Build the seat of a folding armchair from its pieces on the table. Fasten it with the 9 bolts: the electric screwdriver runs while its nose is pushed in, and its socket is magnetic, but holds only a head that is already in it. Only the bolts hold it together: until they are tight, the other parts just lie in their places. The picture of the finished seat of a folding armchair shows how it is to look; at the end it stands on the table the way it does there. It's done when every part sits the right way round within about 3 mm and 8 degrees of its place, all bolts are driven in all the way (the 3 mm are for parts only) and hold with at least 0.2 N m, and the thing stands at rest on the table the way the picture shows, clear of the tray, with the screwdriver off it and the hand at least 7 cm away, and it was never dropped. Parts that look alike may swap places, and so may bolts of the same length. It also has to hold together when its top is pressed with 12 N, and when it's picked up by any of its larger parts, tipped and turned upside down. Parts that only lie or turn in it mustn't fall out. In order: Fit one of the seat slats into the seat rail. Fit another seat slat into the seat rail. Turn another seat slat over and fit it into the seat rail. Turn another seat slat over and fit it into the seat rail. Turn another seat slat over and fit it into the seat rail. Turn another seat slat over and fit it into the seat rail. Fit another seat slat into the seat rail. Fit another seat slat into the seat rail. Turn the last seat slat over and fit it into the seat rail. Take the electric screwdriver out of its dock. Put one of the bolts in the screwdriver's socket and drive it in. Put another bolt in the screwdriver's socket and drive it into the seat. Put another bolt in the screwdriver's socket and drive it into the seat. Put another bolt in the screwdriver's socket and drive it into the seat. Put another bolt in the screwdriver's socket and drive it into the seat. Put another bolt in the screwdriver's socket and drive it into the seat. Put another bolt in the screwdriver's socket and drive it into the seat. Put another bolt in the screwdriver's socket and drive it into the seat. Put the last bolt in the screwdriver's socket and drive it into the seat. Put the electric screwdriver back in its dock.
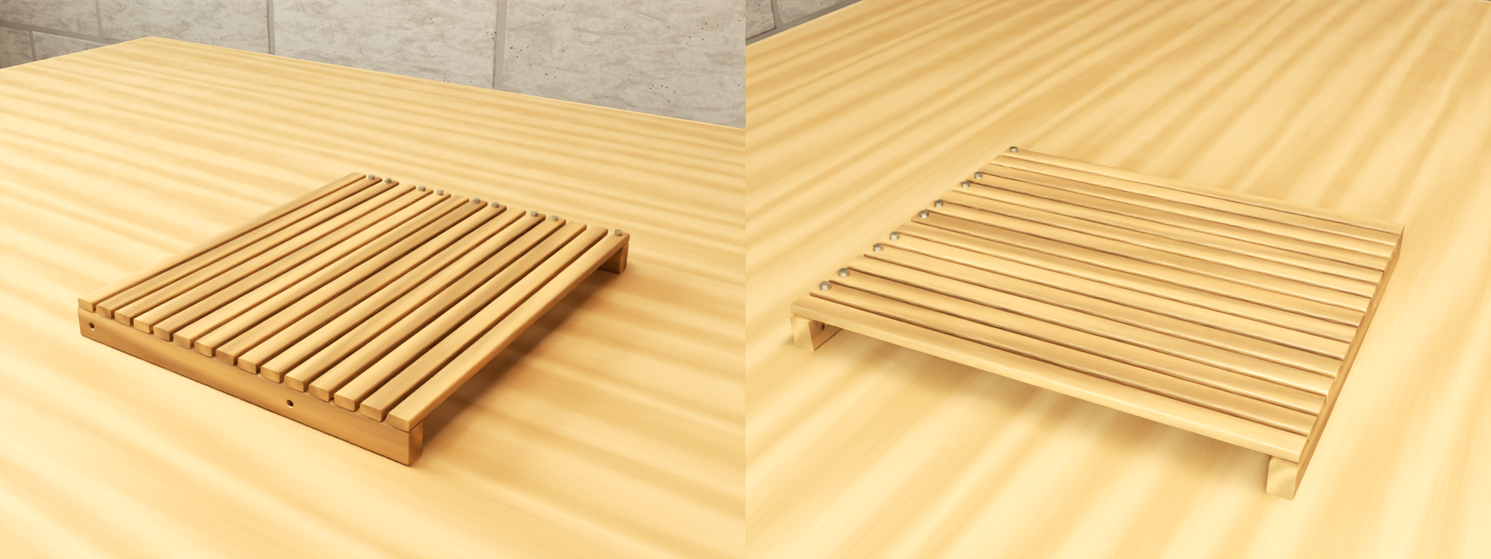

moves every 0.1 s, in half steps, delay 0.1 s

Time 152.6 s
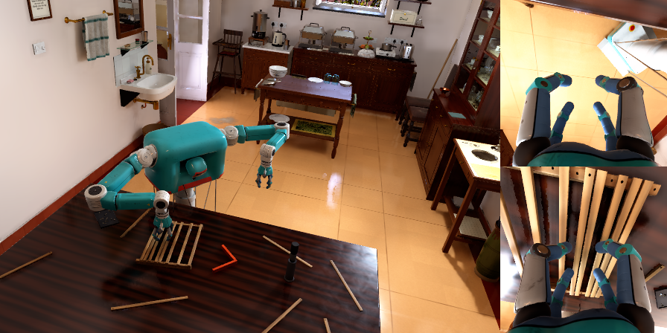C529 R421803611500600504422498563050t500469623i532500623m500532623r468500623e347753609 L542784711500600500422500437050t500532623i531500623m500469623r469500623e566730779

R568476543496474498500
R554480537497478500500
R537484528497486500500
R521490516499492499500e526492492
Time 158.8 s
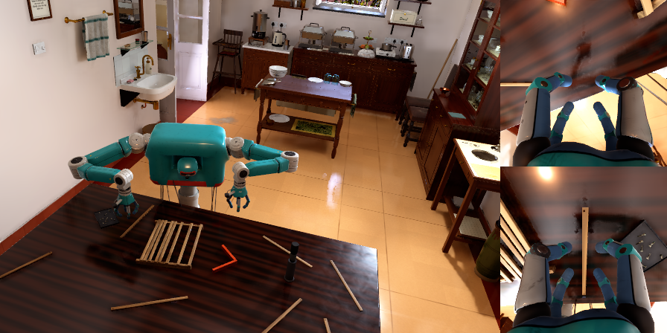C529 R368798641501600500455500589050t500469623i532500623m500532623r468500623e303754673 L507784653500600500400500495050t500532623i531500623m500469623r469500623e570732689

hold
hold
hold
hold
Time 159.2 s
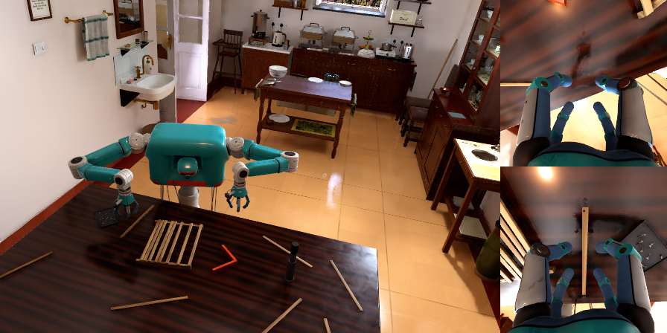C529 R368798641501600500455500589050t500469623i532500623m500532623r468500623e303754673 L507784653500600500400500495050t500532623i531500623m500469623r469500623e570732689

hold
hold
hold
hold
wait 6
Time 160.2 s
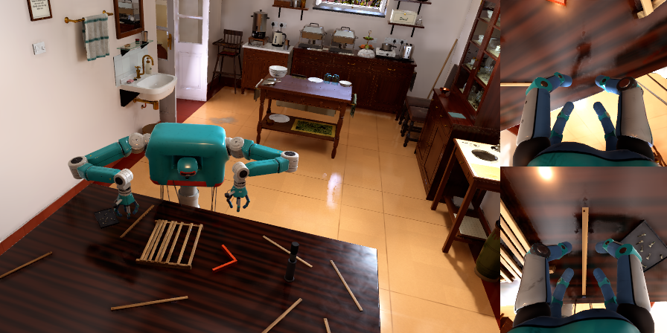C529 R368798641501600500455500589050t500469623i532500623m500532623r468500623e303754673 L507784653500600500400500495050t500532623i531500623m500469623r469500623e570732689

hold
hold
hold
hold
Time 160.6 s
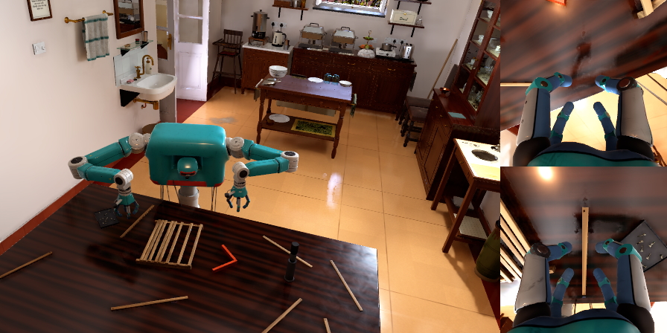C529 R368798641501600500455500589050t500469623i532500623m500532623r468500623e303754673 L507784653500600500400500495050t500532623i531500623m500469623r469500623e570732689

hold
hold
hold
hold
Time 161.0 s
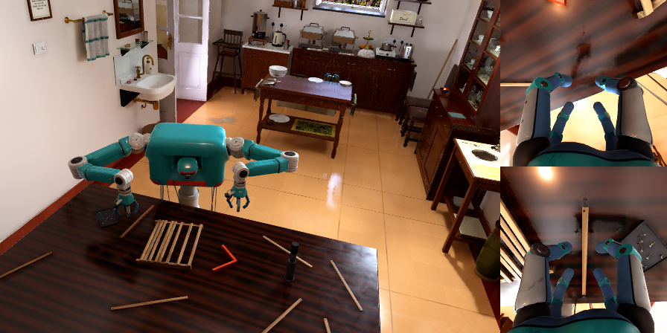C529 R368798641501600500455500589050t500469623i532500623m500532623r468500623e303754673 L507784653500600500400500495050t500532623i531500623m500469623r469500623e570732689

hold
hold
hold
hold
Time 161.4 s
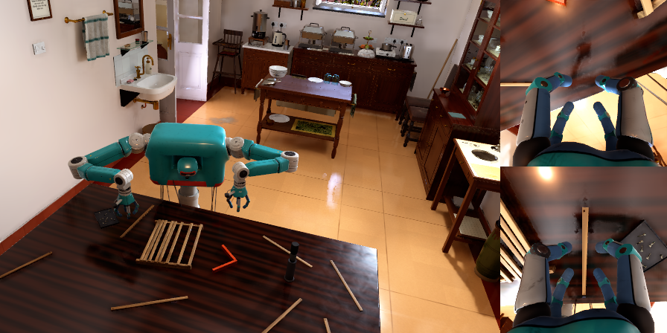C529 R368798641501600500455500589050t500469623i532500623m500532623r468500623e303754673 L507784653500600500400500495050t500532623i531500623m500469623r469500623e570732689

hold
hold
hold
hold
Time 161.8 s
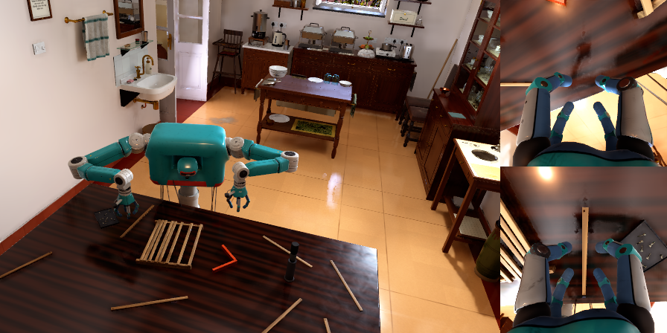C529 R368798641501600500455500589050t500469623i532500623m500532623r468500623e303754673 L507784653500600500400500495050t500532623i531500623m500469623r469500623e570732689

hold
hold
hold
hold
